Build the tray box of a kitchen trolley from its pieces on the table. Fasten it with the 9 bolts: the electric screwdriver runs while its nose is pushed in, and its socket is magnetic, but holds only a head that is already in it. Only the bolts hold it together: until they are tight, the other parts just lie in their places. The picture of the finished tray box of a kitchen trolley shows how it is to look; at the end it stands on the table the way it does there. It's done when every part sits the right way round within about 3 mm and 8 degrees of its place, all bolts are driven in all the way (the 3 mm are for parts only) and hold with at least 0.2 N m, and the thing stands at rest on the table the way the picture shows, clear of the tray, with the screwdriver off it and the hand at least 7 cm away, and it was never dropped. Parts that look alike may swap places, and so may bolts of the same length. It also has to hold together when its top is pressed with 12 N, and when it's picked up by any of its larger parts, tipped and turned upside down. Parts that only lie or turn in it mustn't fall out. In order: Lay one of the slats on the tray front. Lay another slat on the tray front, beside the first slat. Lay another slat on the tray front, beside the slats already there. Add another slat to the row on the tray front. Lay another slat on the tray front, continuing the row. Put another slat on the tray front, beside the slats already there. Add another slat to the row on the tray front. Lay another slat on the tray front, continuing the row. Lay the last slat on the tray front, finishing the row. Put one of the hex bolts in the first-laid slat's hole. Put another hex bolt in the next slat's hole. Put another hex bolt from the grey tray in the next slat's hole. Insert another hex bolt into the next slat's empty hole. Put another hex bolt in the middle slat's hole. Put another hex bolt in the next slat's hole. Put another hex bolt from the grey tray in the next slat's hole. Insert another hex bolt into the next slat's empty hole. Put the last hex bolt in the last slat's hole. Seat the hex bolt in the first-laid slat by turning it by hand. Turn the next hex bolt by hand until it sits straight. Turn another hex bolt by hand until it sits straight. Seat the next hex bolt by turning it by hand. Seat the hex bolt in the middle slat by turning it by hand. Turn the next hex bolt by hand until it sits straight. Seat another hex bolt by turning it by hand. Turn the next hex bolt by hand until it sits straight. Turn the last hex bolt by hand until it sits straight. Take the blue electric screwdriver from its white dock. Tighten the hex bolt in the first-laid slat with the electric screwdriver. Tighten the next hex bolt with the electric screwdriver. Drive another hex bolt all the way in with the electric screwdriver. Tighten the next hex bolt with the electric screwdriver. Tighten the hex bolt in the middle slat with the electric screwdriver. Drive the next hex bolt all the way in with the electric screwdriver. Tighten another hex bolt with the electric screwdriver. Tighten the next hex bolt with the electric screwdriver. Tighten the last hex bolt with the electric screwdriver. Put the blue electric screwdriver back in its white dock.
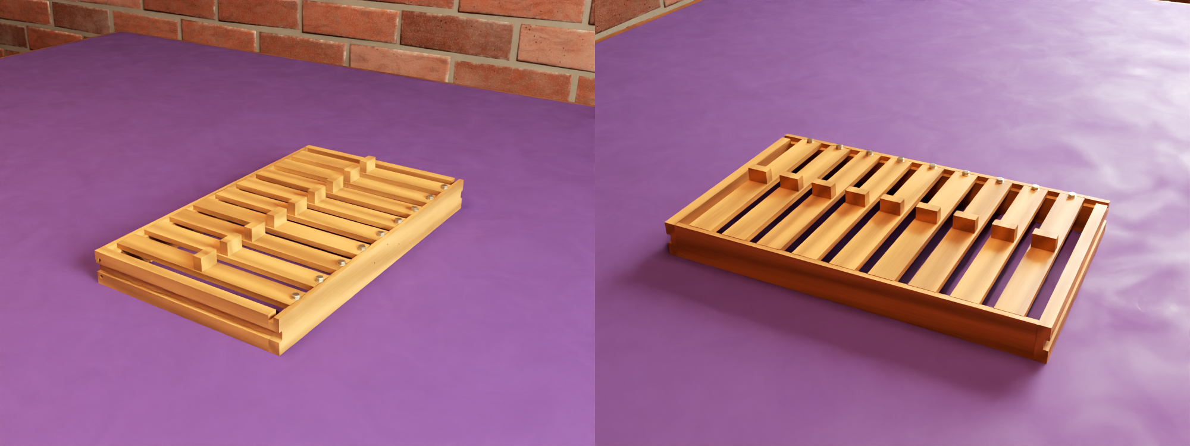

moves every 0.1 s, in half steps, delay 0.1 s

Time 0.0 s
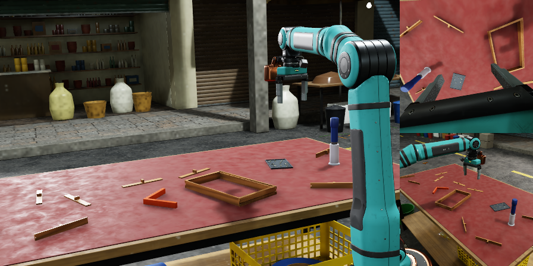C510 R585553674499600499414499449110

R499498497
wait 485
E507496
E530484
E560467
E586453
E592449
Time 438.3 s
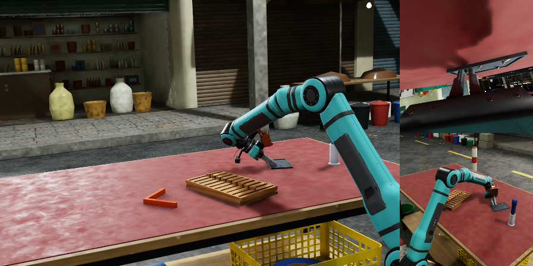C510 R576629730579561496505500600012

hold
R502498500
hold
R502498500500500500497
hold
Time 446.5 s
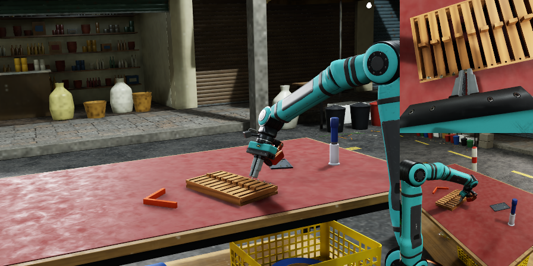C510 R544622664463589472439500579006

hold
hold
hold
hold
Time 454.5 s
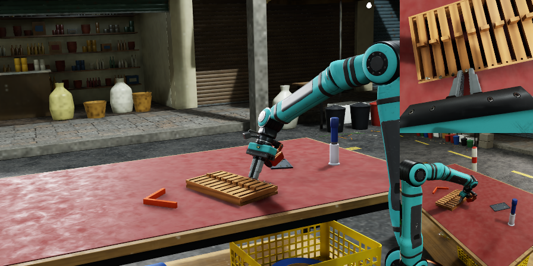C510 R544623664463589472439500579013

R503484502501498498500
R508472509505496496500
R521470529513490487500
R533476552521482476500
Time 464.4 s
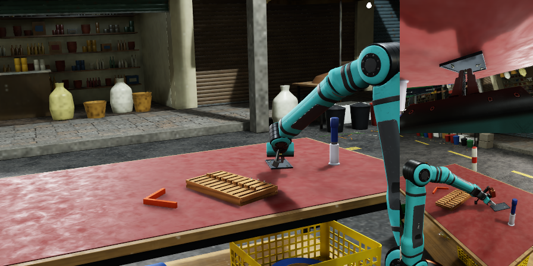C510 R581623727513567573402500518006

R435486408440532517500
R427488397436536523500
R423486392435538527500
R422484391435540531500
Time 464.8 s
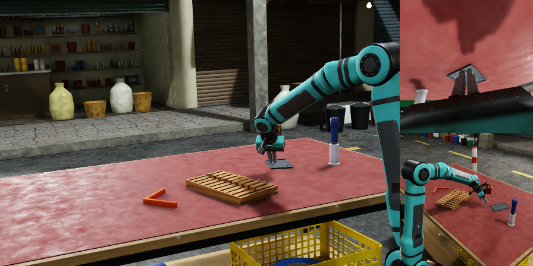C510 R570621712517588545407499536006

R422484392434540534500
R425484393437538538500
R426486395440538544500
R427486395444538546500
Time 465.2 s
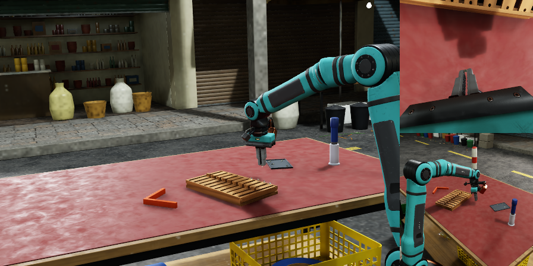C510 R556618693503600505418500557006

R430490402449538545500
R440496414458532540500
R455504432469526534500
R474518457481516521500
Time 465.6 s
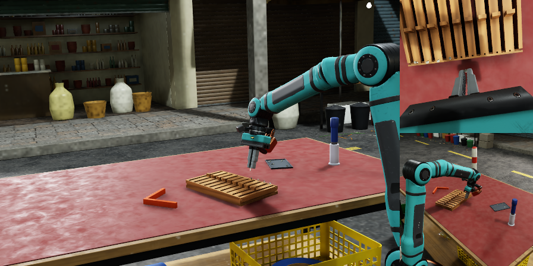C510 R543616675475594477433500574006

R491524479491508511500
R499520494
R501508498
hold
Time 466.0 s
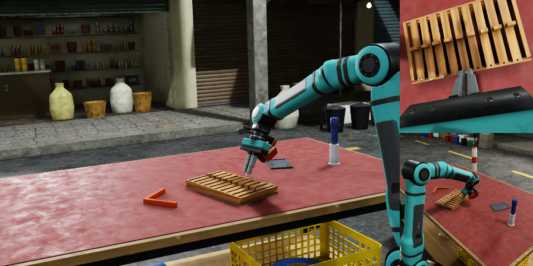C510 R539620670464589472438500579006

hold
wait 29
R501500498
R501502498
R501504498
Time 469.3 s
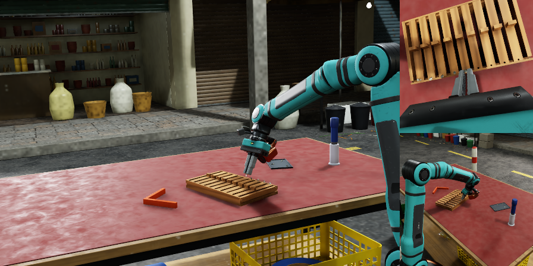C510 R539620670464589472438500579006

R501504498
R501504498
R501504498
R501504498
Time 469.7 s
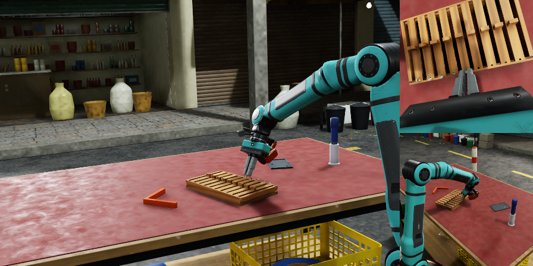C510 R539622670464589472438500579006

R501504498
R501502498
hold
hold
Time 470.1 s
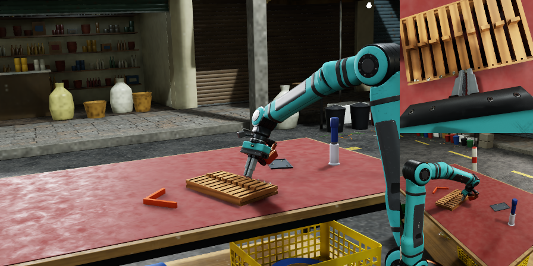C510 R539623670464589472439500579006

hold
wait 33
R501498498500500500514
R501498498500500500506
hold
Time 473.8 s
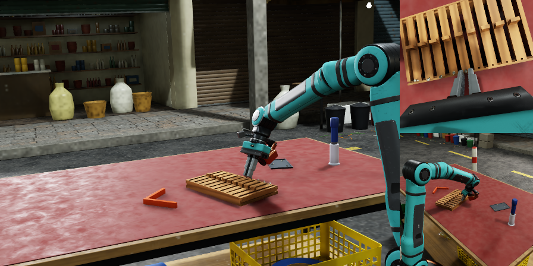C510 R539623670464589472438500579019

hold
R500496500
R502484501501498498500
R505472506502494497500
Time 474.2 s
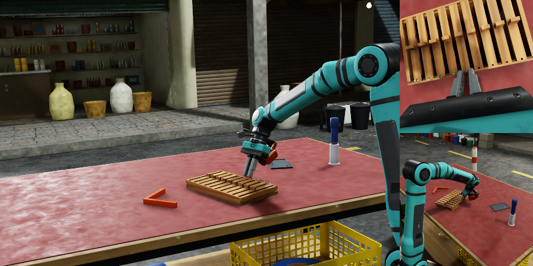C510 R539623670464589472438500579012

R516468522510478490500
R526476541517462483500
R533488563525448477500
R539496572534438474500
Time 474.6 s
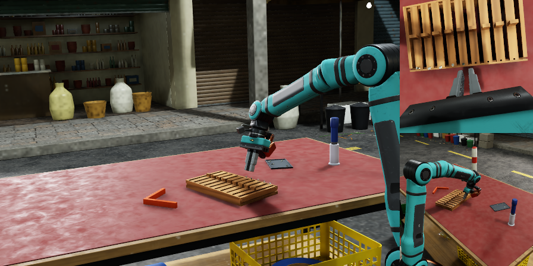C510 R541618673472592473430500571012

R542500577539434475500
R542502578543432477500
R541502578543430483500
R542504578545430488500
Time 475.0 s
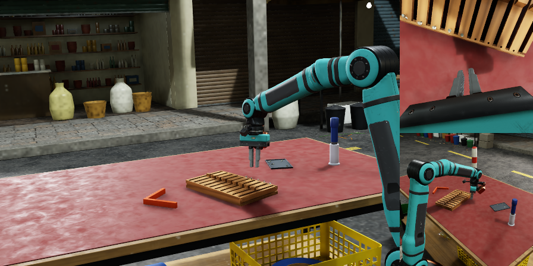C510 R549619689496599491406500534012

R542502577546430494500
R541502578549432499500
R540502577548432504500
R542502575548432508500
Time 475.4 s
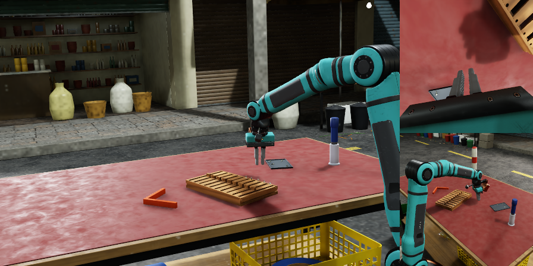C510 R556619703498598518400499492012

R540502574545434512500
R538500569541436516500
R535502562536444517500
R531504555530452517500
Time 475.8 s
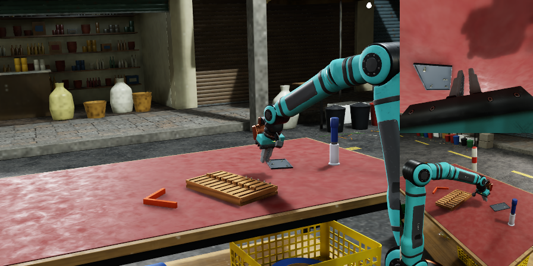C510 R563620716478590538412499452012

R530502548525458517500
R527502546522460518500
R526502544521462519500
R523502543519462520500
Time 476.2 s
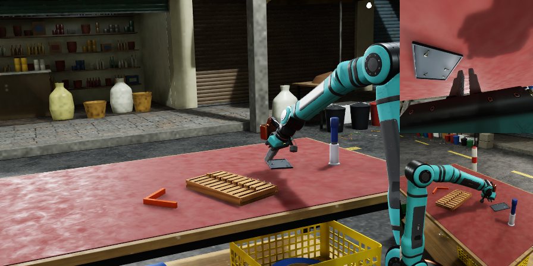C510 R568621725458581542428499431012

R522502543518460521500
R524504546517458522500
R526510551517456525500
R522518541514464522500
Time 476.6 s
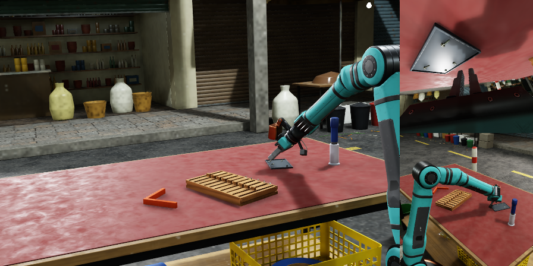C510 R572622733438569537448499415012

R514524524508478514500
R504518507504490507500
hold
hold
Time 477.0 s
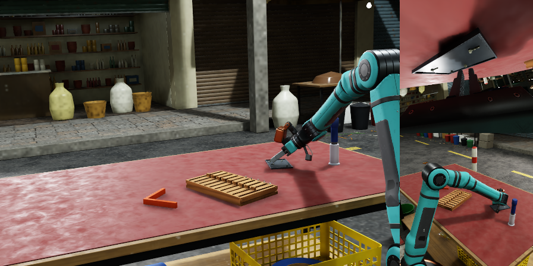C510 R575626738428562531460499409012

hold
hold
hold
hold
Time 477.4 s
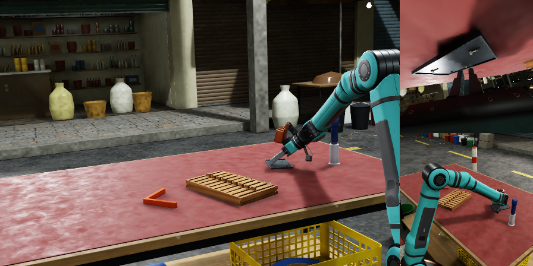C510 R575626738428562531460499409012

hold
hold
hold
hold
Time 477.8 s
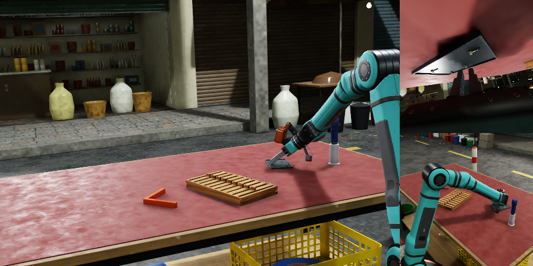C510 R575626738428562531460499409012

hold
hold
hold
hold
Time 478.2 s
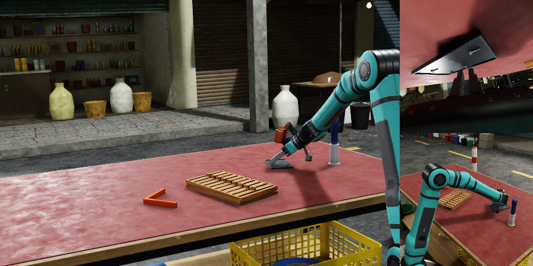C510 R575626738428562531460499409012

hold
hold
hold
hold
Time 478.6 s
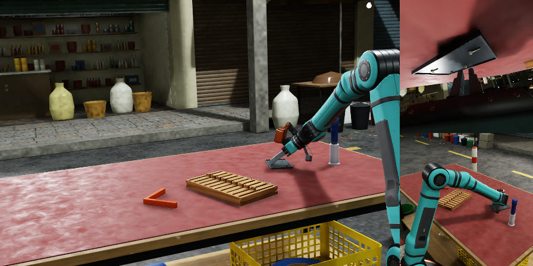C510 R575626738428562531460499409012

R498500496
R498504496
R498506496
R499508498
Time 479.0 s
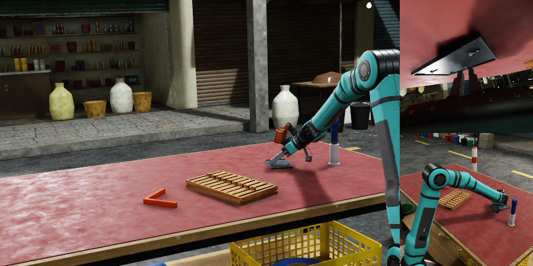C510 R574627738428562531460499409012

R499506498
R499506498
R500504496
R500504496
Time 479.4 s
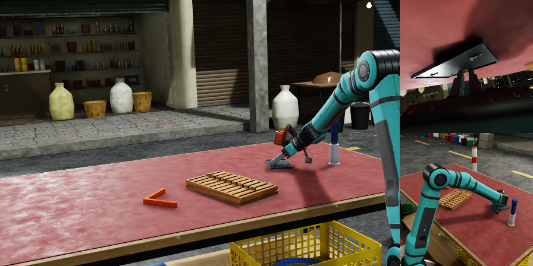C510 R574629738428562531460499409012

R499498498
hold
hold
hold
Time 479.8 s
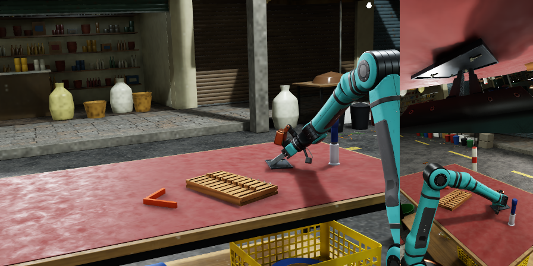C510 R574629738428561531460499409012

hold
hold
hold
hold
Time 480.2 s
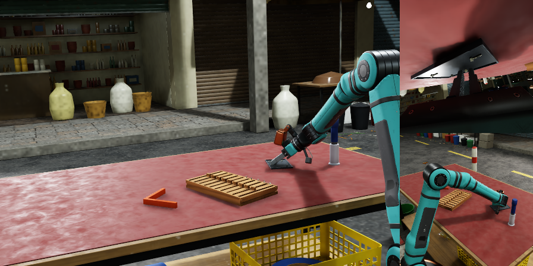C510 R574629738428562531460499409012

R499498498500500500494
hold
hold
R500498496
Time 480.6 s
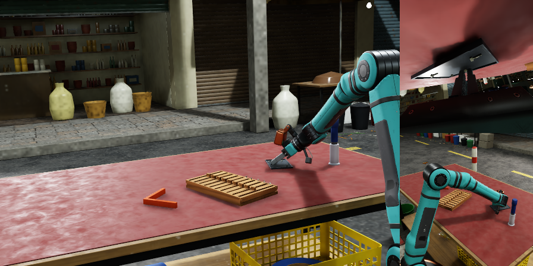C510 R574629738428561531460499409006

R500498496501500497497
hold
R499498498
R499498498500500500500
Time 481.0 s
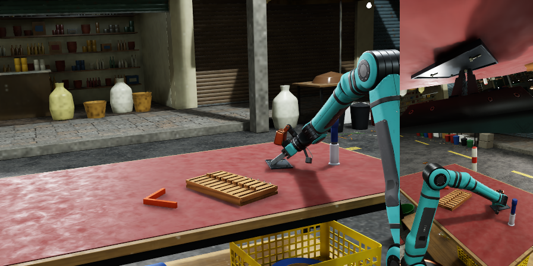C510 R575629738428562532460500409006

R499498498500500500505
hold
R499498498500500500500
hold
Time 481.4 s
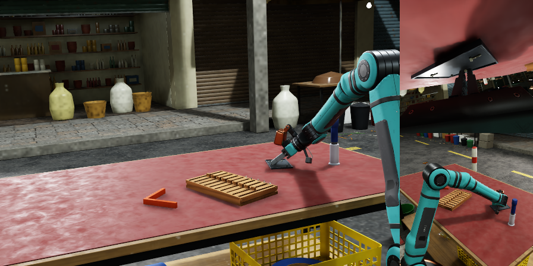C510 R575629738428562532460500409006

hold
hold
hold
hold
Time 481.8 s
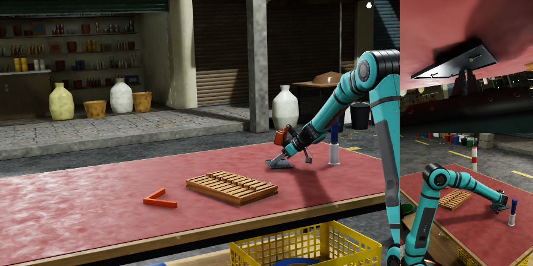C510 R575629738428562531460500409006

hold
hold
hold
hold
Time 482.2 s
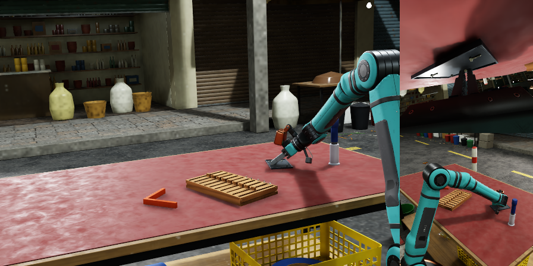C510 R575629738428562531460500409006

hold
hold
hold
hold
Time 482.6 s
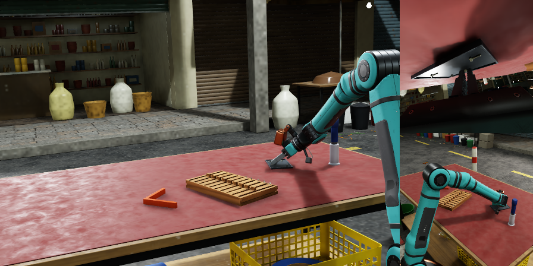C510 R575629738428562531460500409006

hold
hold
hold
hold
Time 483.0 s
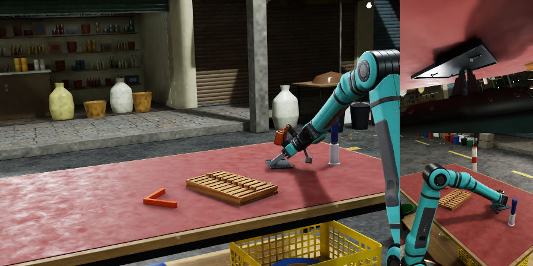C510 R575629738428562532460500409006

hold
hold
hold
R498486496500502500500
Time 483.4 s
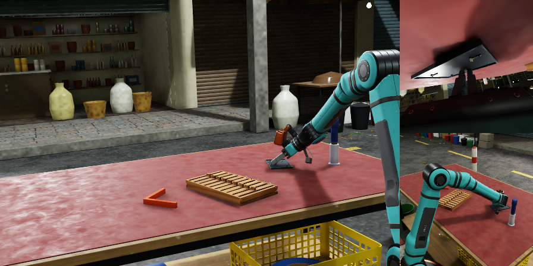C510 R575629738428562532460500409006

R498472495499504498500
R487462482496516491500
R477464464489532481500
R471470454486540476500
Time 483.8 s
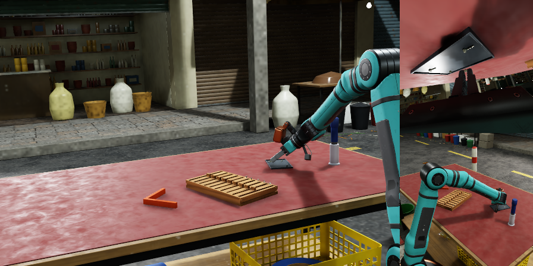C510 R573625736432565534455499411006

R472478454485542476500
R473486458486540478500
R473488460485540479500
R472490458483540480500
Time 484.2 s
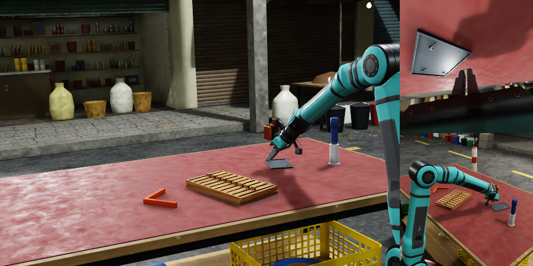C510 R568622728452577542433499425006

R474490458481540482500
R473492456480540484500
R470492452474546484500
R466492445469554482500
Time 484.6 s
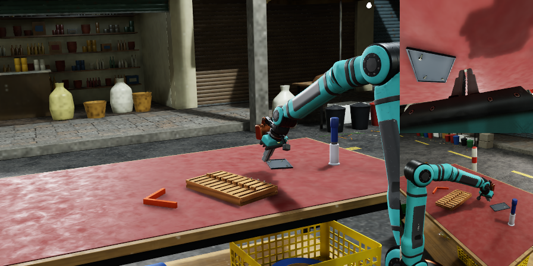C510 R563621721471587541417499444006

R461490438464562482500
R459490430459566484500
R456488425455568489500
R455488423452570495500
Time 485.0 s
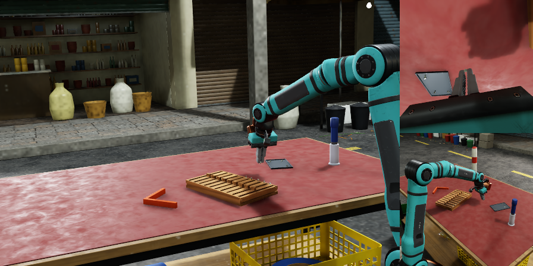C510 R556619710494596527402500479006

R453490426451570500500
R454490426452570506500
R453490425453568511500
R452490423452568516500
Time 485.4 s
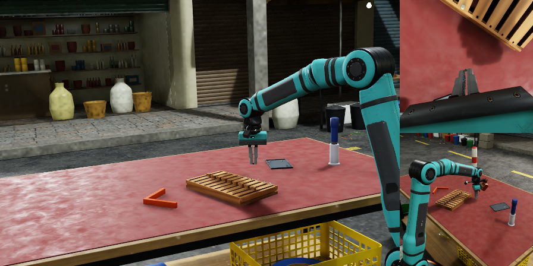C510 R548618696500600500402500522006

R452490424454568521500
R453490426457570526500
R456494430462566527500
R463498438469558528500
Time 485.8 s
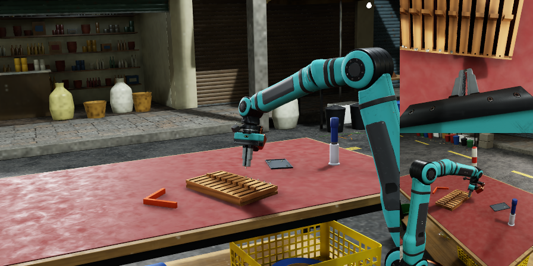C510 R539616683483596477420500560006

R471508454478544524500
R483520472487526516500
R492522488493512508500
R498514496
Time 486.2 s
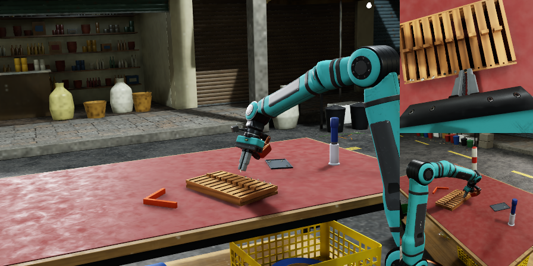C510 R534619676465589471438500578006

hold
hold
hold
hold
